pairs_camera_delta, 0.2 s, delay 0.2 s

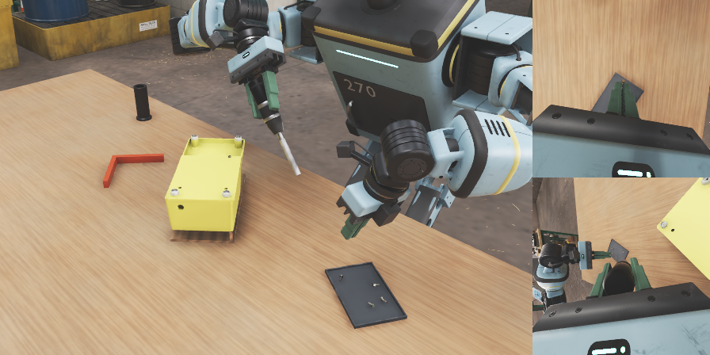R -1 -131 986, 19 95 -24, -69 31 65, 32. L 149 94 920, -28 64 71, 82 -23 53, 3. Base. Camera 656, 0 -86 -51

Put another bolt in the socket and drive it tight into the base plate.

R: position x=+26 y=+37 z=-9 rotation rx=-5.9 ry=+4.5 rz=-6.5 grip=-32 | L: position x=-21 y=-42 z=+32 rotation rx=+10.1 ry=-9.4 rz=-1.8 grip=+3 | base forward=+0 left=+0 turn_left=+0.0
